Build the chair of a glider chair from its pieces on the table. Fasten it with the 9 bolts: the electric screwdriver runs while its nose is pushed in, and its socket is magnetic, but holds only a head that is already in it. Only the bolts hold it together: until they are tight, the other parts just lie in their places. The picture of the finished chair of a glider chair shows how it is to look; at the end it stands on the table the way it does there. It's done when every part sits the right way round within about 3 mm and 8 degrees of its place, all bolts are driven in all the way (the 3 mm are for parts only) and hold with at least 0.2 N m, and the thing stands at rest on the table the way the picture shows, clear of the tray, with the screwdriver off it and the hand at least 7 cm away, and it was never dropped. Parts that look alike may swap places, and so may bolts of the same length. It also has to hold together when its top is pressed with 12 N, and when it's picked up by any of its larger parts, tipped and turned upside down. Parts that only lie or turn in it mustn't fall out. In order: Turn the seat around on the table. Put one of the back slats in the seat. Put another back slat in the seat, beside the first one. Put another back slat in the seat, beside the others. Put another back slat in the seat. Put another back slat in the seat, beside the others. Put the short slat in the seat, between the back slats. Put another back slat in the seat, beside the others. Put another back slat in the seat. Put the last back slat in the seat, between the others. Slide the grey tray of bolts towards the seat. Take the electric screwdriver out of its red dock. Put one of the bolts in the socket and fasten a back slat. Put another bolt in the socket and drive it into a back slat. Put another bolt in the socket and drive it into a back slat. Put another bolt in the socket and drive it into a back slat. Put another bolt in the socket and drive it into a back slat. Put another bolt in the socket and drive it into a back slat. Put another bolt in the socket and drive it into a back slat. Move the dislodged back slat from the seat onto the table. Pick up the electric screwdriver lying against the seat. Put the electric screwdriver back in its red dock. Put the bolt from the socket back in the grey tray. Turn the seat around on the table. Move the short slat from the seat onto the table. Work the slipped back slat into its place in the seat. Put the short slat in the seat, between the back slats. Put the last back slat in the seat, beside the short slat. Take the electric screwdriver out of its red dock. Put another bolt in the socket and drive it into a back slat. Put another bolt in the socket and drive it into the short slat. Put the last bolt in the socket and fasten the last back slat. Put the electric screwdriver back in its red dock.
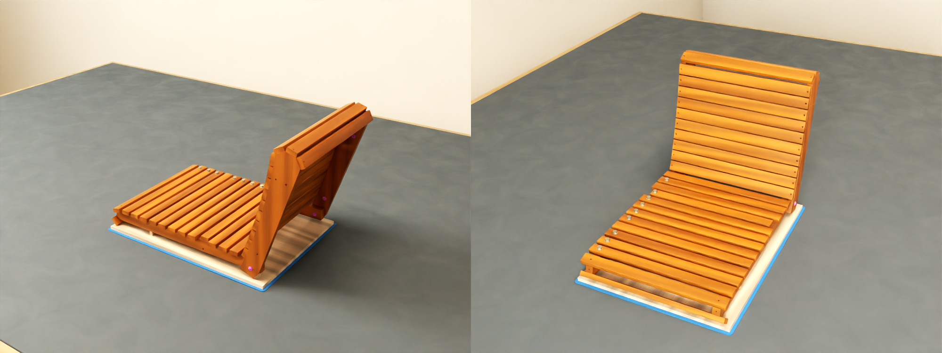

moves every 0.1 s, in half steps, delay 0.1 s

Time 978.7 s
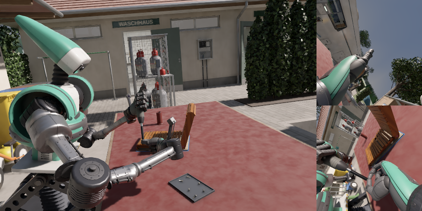C513 R477591471409502542540539583000t518541606i520553608m506545562r490543556l478542551e452574370 L472541480477448417403523513000t567405579i522453580m505456579r489462575l471456576e389609548

Rt500497500i499503500
Rt500497500i499503500
Rt500496500i499504500
Rt500498500
Rm500499505r500498503l501498502
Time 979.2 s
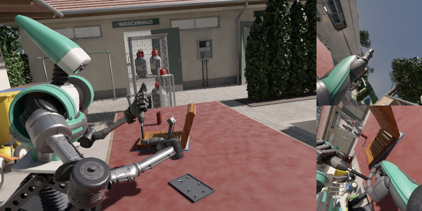C513 R477591471409502542540539583000t518537606i518557608m506545562r490543556l478542551e452574370 L472541480477448417403523513000t567405579i522453580m505456579r489462575l471456576e389609548

Rm500499506r500497504l501497504
R504500498m500501507r500498507l500498504 L499494502
R517500492m500500503l500499503 L497486508
R530500494501502496500m500500502r500499503e512492508 L500478519503498499500
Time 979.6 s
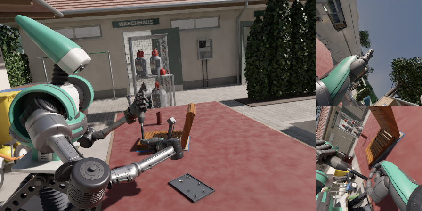C513 R477591471409503542540539583000t518536606i518559608m506544568r490540560l478539554e452574370 L472541480477448418403523513000t567405579i522453580m505456579r489462575l471456576e389609548

R542500513497506483500m500500502r500500502l501500502 L505482537506496502500e501484542
R543498540495508468500r500500502 L510490554511494502500
R536498569492510457500m500500502r500500502l501500502 L512502570514490504500
R530498586492514447500m500500502r500500502l500500502 L515508579517488504500
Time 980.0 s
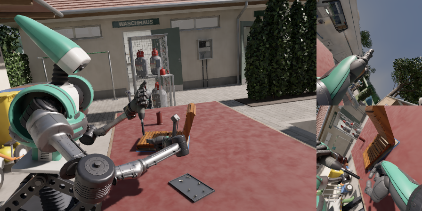C513 R484592474411513545546536581000t518536606i518559608m507544571r490540564l479539557e455573373 L473538486480451415403521511000t567405579i522453580m505456579r489462575l471456576e389606555

R523500596490516443500m500500502 L517514583517486504500r500500496
R522500598489516440500m500500502l500500502 L521516585518486505500e475470546
R520500601491516441500 L520520587518486505500
R520500601492516440500e539470542 L521520588518486505500
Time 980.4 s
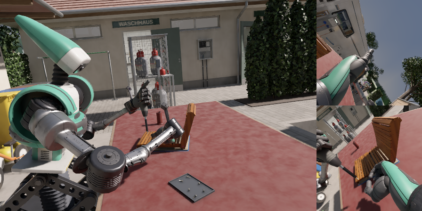C513 R491593492427546550564521574000t518536606i518559608m507544573r490540566l478539559e462571380 L477541502489461409402517504000t567405579i522453580m505456579r489463575l471456576e384601564

R518502600492516440500m500500501 L521520588518486505500
R517502597490516439500 L522518586520486506500
R517502597491516441500 L520516582520488506500r500500496e488468533
R516502596492516442500 L519516577518488505500
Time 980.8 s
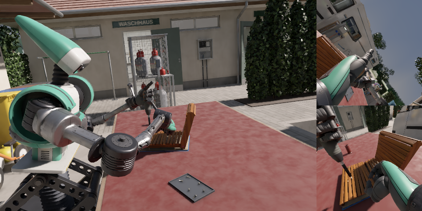C513 R496595512457574552574497567000t518536606i518559608m507544574r490540566l479539560e470565390 L482546520500473404401513496000t567405579i522453580m505456579r489463575l471456576e380595571

R516504592493516445500 L518516571517488504500
R512506584492514450500 L516518563515490503500m500500496
R513504575494514455500 L514520552512492503500
R511502564495512461500 L511524541511492502500
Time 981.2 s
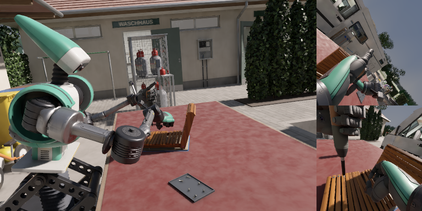C513 R501596530491586549574473561000t518536606i518559608m507544574r490540566l479539560e473566407 L486550535508484402401510490000t567405579i522453580m505456579r489463575l471456576e379591575

R508504553496510466500 L509528527508494503500e495494508
R506504545497508472500 L505526515
R506504535497506479500 L501524506504500501500
R504502527498504484500 L500518500503500499500
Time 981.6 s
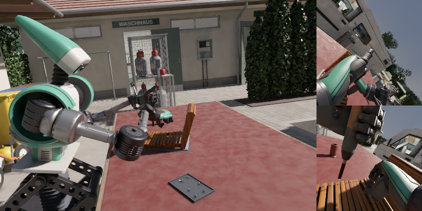C513 R504597541515587546570458558000t518536606i518559608m507544574r490540566l479539560e472570420 L488556541512489401401509487000t567405579i522453580m505456579r489463575l471456576e378590576

R501502513
R499500504
hold
L498498499
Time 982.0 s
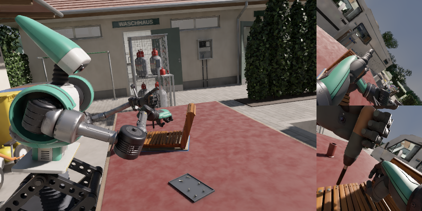C513 R505597545522587545568454557000t518536606i518559608m507544574r490540566l479539560e471571424 L489559541512489401401510487000t567405579i522453580m505456579r489463575l471456576e378591575

L498498499
hold
hold
hold
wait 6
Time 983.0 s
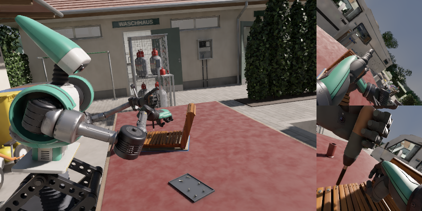C513 R505597545522587545568454557000t518536606i518559608m507544574r490540566l479539560e471571424 L488559541512489401401510487000t567405579i522453580m505456579r489463575l471456576e378591575

hold
hold
hold
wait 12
L498500499503500499500
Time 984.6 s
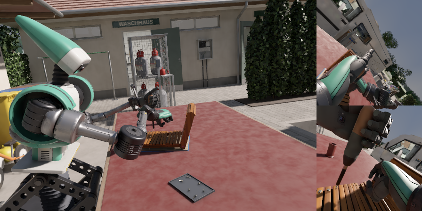C513 R505597545522587545568454557000t518536606i518559608m507544574r490540566l479539560e471571424 L488559541512489401401510487000t567405579i522453580m505456579r489463575l471456576e378591575

L496504495506500499500
L495506492507500497500
L496506495
L498504499
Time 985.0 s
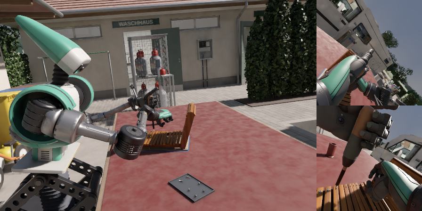C513 R505597545522587545568454557000t518536606i518559608m507544574r490540566l479539560e471571424 L488560540512492401402511487000t567405579i522453580m505456579r489463575l471456576e378591575

L500504500
L500504500
L498504499
L498504499
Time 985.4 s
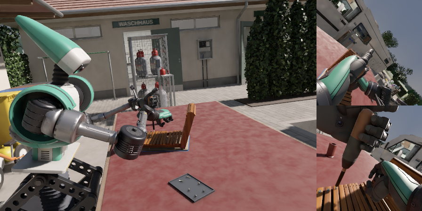C513 R505597545522587545568454557000t518536606i518559608m507544574r490540566l479539560e471571424 L488561540512492401402511487000t567405579i522453580m505456579r489463575l471456576e378592574

L498504499
L498504499
hold
hold
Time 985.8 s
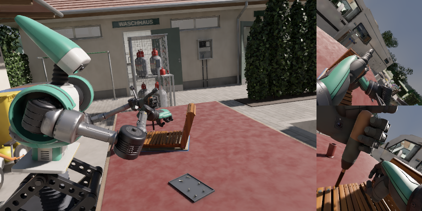C513 R505597545522587545568453557000t518536606i518559608m507544574r490540566l479539560e471571424 L488562540512492401402512487000t567405579i522453580m505456579r489463575l471456576e377592574

hold
L502502501500500500500
hold
hold
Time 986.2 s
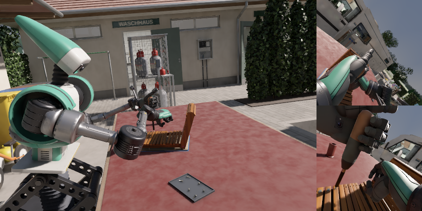C513 R505597545522587545568453557000t518536606i518559608m507544574r490540566l479539560e471571424 L488562540512493401402512487000t567405579i522453580m505456579r489463575l471456576e377592574

hold
hold
hold
hold
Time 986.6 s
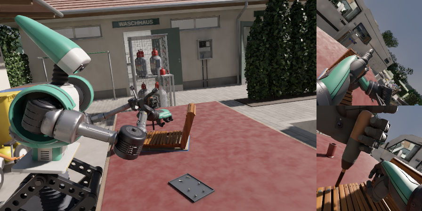C513 R505597545522587545568453557000t518536606i518559608m507544574r490540566l479539560e471571424 L488562540512493401402512487000t567405579i522453580m505456579r489463575l471456576e377592574

hold
hold
hold
hold
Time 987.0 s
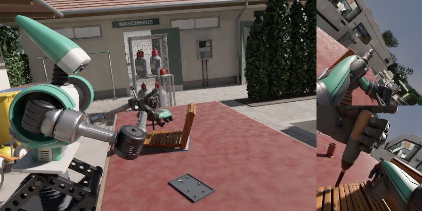C513 R505597545522587545568453557000t518536606i518559608m507544574r490540566l479539560e471571424 L488562540512493401402512487000t567405579i522453580m505456579r489463575l471456576e377592574

hold
hold
hold
hold
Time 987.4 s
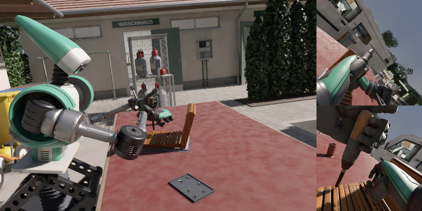C513 R505597545522587545568453557000t518536606i518559608m507544574r490540566l479539560e471571424 L488562540512493401402512487000t567405579i522453580m505456579r489463575l471456576e377592574

hold
hold
hold
L500500500
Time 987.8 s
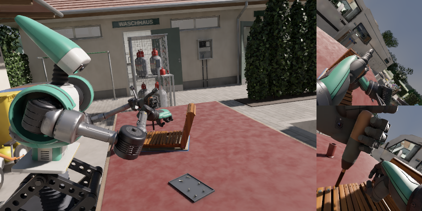C513 R505597545522587545568453557000t518536606i518559608m507544574r490540566l479539560e471571424 L488562540512493401402512487000t567405579i522453580m505456579r489463575l471456576e377592574

L500496500
L500494500
L500492500
hold
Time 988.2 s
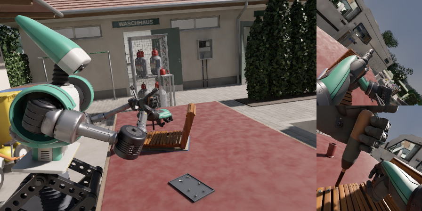C513 R505597545522587545568454557000t518536606i518559608m507544574r490540566l479539560e471571424 L488561540512492401402511487000t567405579i522453580m505456579r489463575l471456576e377592574

L500498500
L500502500
L500504500
L498504499
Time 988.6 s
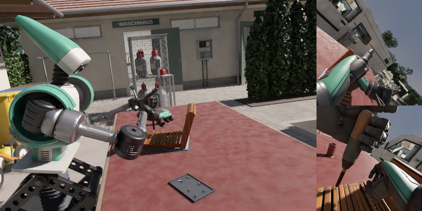C513 R505597545522587545568454557000t518536606i518559608m507544574r490540566l479539560e471571424 L488562540512492401402512487000t567405579i522453580m505456579r489463575l471456576e378592574

L498504499
hold
hold
hold
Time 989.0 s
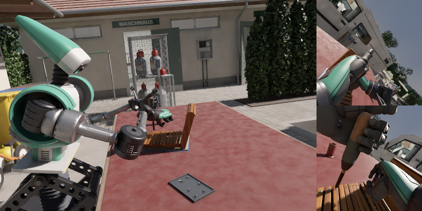C513 R505597545522587545568454557000t518536606i518559608m507544574r490540566l479539560e471571424 L488562540512492401402512487000t567405579i522453580m505456579r489463575l471456576e378592574

hold
hold
hold
hold
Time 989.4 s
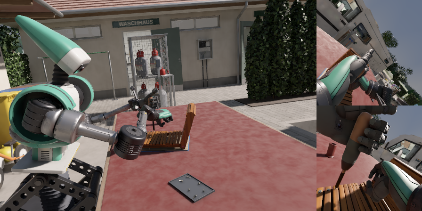C513 R505597545522587545568454557000t518536606i518559608m507544574r490540566l479539560e471571424 L488562540512492401402512487000t567405579i522453580m505456579r489463575l471456576e378592574

hold
hold
hold
hold
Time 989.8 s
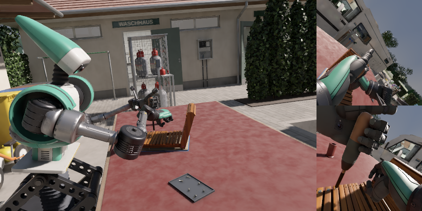C513 R505597545522587545568454557000t518536606i518559608m507544574r490540566l479539560e471571424 L488562540512492401402512487000t567405579i522453580m505456579r489463575l471456576e378592574

hold
hold
hold
hold
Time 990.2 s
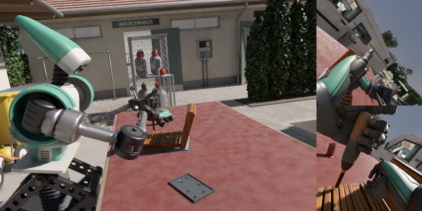C513 R505597545522587545568454557000t518536606i518559608m507544574r490540566l479539560e471571424 L488562540512492401402512487000t567405579i522453580m505456579r489463575l471456576e378592574

hold
hold
hold
hold
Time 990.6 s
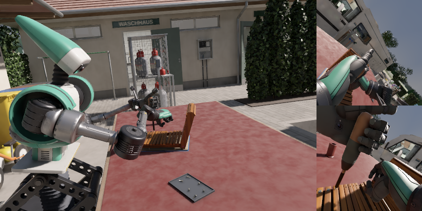C513 R505597545522587545568454557000t518536606i518559608m507544574r490540566l479539560e471571424 L488562540512492401402512487000t567405579i522453580m505456579r489463575l471456576e378592574

hold
hold
hold
hold
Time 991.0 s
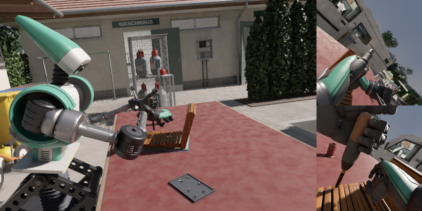C513 R505597545522587545568454557000t518536606i518559608m507544574r490540566l479539560e471571424 L488562540512492401402512487000t567405579i522453580m505456579r489463575l471456576e378592574

hold
hold
L498500499
hold
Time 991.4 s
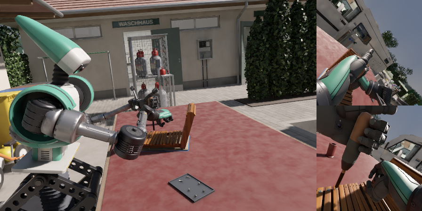C513 R505597545522587545568454557000t518536606i518559608m507544574r490540566l479539560e471571424 L488562540512492401402512487000t567405579i522453580m505456579r489463575l471456576e378592574

hold
L498500499
hold
L498502499
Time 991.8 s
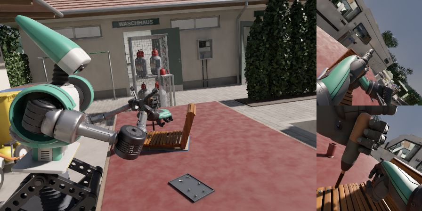C513 R505597545522587545568454557000t518536606i518559608m507544574r490540566l479539560e471571424 L488563540512492401402512487000t567405579i522453580m505456579r489463575l471456576e377593573

L498502499
L500504500
L500504500
hold
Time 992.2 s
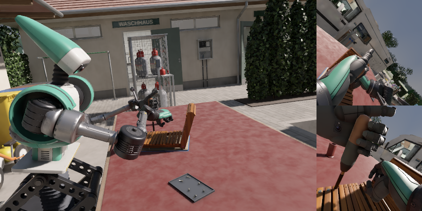C513 R505597545522587545568454557000t518536606i518559608m507544574r490540566l479539560e471571424 L488564540512492401402512487000t567405579i522453580m505456579r489463575l471456576e377593573

L498502499
hold
hold
hold
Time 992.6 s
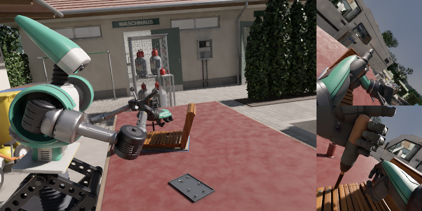C513 R505597545522587545568453557000t518536606i518559608m507544574r490540566l479539560e471571424 L488564540512493401402512487000t567405579i522453580m505456579r489463575l471456576e377593573

hold
hold
hold
hold
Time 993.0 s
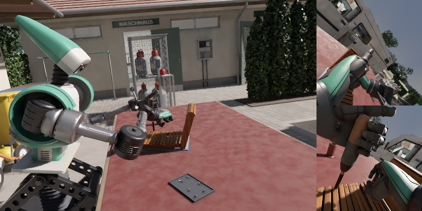C513 R505597545522587545568453557000t518536606i518559608m507544574r490540566l479539560e471571424 L488564540512493401402512487000t567405579i522453580m505456579r489463575l471456576e377593573

hold
hold
hold
hold
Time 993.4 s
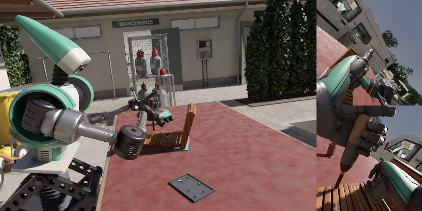C513 R505597545522587545568453557000t518536606i518559608m507544574r490540566l479539560e471571424 L488564540512493401402512487000t567405579i522453580m505456579r489463575l471456576e377593573

hold
hold
hold
hold
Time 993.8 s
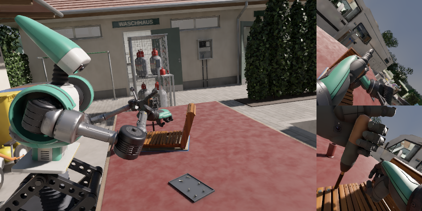C513 R505597545522587545568453557000t518536606i518559608m507544574r490540566l479539560e471571424 L488564540512493401402512487000t567405579i522453580m505456579r489463575l471456576e377593573

hold
hold
hold
hold
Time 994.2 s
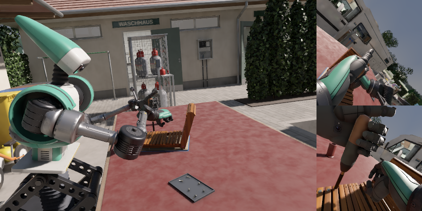C513 R505597545522587545568453557000t518536606i518559608m507544574r490540566l479539560e471571424 L488564540512493401402512487000t567405579i522453580m505456579r489463575l471456576e377593573

hold
hold
hold
hold
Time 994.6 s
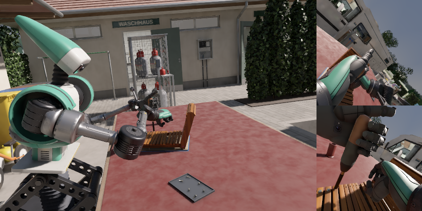C513 R505597545522587545568453557000t518536606i518559608m507544574r490540566l479539560e471571424 L488564540512493401402512487000t567405579i522453580m505456579r489463575l471456576e377593573

hold
hold
hold
hold
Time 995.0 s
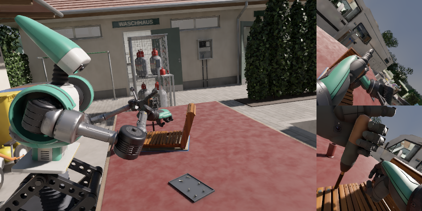C513 R505597545522587545568453557000t518536606i518559608m507544574r490540566l479539560e471571424 L488564540512493401402512487000t567405579i522453580m505456579r489463575l471456576e377593573

hold
hold
hold
hold
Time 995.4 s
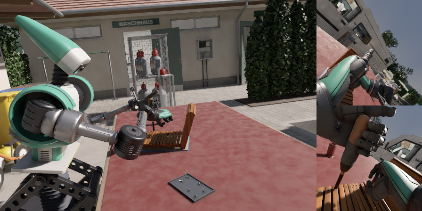C513 R505597545522587545568453557000t518536606i518559608m507544574r490540566l479539560e471571424 L488564540512493401402512487000t567405579i522453580m505456579r489463575l471456576e377593573

hold
hold
hold
R500494493493498496500
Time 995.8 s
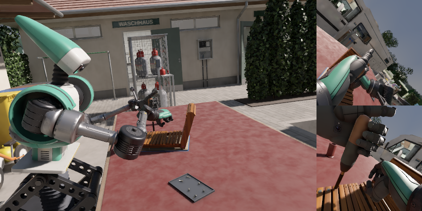C513 R505597545522587545568453557000t518536606i518559608m507544574r490540566l479539560e471571424 L488564540512493401402512487000t567405579i522453580m505456579r489463575l471456576e377593573

R502488487484496492500e515468495 L500500500497500501500
R503488478473490487500 L500502500
R503492471465486484500 L500506500497500501500
R502500461455482480500 L500510500497500501500r500500496
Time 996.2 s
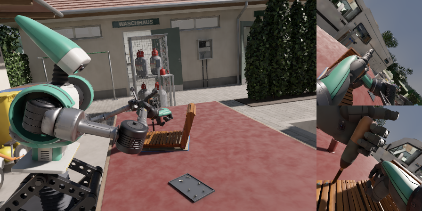C513 R505596541526590535562457565000t518536606i518559608m507544574r490540566l479539560e474566423 L488564540512492401402512487000t567405579i522453580m505456579r489463575l471456576e377593573

R503502454448478478500 L500510500
R507506449442474479500e518428495 L500510500
R509508446441472481500
R508508443443472482500
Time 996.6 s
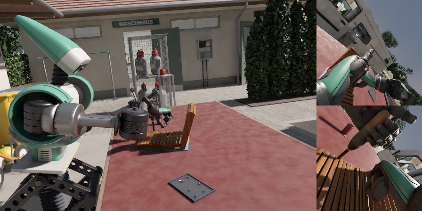C513 R507597531536593506545477586000t518536606i518559608m507544574r490540566l479539560e477554421 L487565540512492401402512487000t567405579i522453580m505456579r489463575l471456576e377593573

R507508442443470484500
R505508441444468487500 L502506501
R506510439443466489500e503450499
R507508438443464492500 L502506501
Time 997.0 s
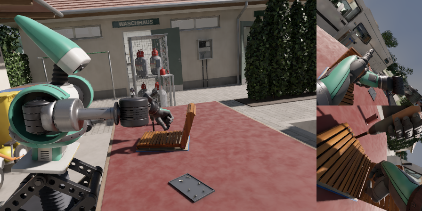C513 R508598518548586480524509597000t518536606i518559608m507544574r490540566l479539560e479544420 L488565540512492401402512487000t567405579i522453580m505456579r489463575l471456576e377593573

R509506439442464493500
R507506438445464497500 L502506501496500499500
R508508436445462500500
R508506436446460503500
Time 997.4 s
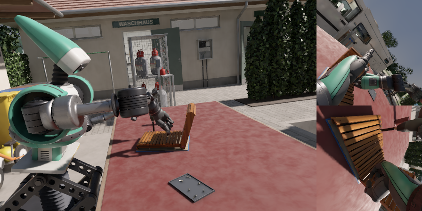C513 R510599505559572463501545589000t518536606i518559608m507544574r490540566l479539560e479536420 L488565540512492401402512487000t567405579i522453580m505456579r489463575l471456576e377593572

R507506435446460505500 Ll500501499
R507504435448460507500
R507504435450458510500e499480494
R508504436450458515500 Ll500501498
